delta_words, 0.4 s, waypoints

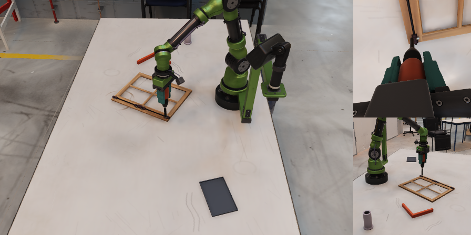R -56 911 1074, 0 100 0, 49 0 87, 37. Camera 1043, 0 69 72, 100 1 0

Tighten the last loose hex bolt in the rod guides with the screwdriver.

R down 8 tipaway 0 close 37
